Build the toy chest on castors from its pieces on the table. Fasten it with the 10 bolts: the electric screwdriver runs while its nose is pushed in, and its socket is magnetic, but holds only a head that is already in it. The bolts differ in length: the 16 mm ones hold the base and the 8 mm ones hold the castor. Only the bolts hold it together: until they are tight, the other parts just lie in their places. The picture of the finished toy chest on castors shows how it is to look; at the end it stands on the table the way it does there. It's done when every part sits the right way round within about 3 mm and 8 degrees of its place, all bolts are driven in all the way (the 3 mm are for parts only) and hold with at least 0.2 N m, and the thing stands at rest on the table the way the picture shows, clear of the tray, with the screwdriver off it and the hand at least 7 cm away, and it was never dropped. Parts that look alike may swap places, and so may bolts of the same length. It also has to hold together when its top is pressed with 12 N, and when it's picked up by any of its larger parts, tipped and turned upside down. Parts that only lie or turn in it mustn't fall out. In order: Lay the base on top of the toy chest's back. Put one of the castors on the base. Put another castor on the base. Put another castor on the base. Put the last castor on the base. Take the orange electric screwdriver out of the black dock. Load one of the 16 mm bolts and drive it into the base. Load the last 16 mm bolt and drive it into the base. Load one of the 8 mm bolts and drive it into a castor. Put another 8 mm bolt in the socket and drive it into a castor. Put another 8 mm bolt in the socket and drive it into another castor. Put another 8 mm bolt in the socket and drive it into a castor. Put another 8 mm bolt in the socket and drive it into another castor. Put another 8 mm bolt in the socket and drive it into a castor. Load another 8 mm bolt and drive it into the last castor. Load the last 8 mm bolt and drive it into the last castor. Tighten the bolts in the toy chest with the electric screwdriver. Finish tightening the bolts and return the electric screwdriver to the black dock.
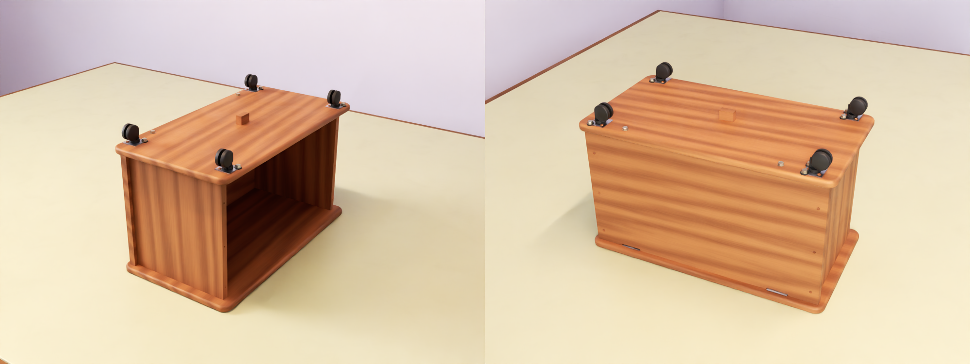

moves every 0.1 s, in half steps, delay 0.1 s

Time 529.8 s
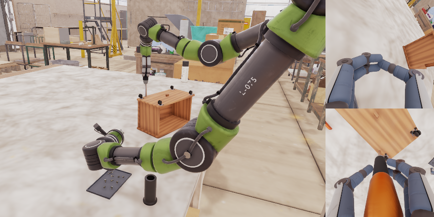C522 R481570550499600498518498402023t500479644i512522646m488518647e554533485 L453623461476551583568448552000t500505629i512497631m488495631e523569367

R506516499t500518492i500486495
Rt500519492i500485495m500482493
hold
Rm500483493
Ri500485495
hold
R505512497
R504476499
R504430501
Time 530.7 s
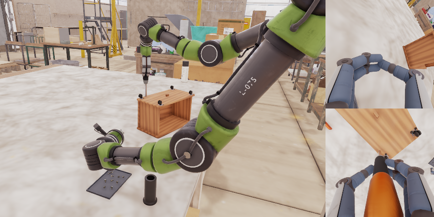C522 R482570551499600498518498402019t500481644i512520646m488516646e554533486 L453623461476551583568448552000t500505629i512497631m488495631e523569367

R500410500 L502498500
R494412499
R497446493
R499472496
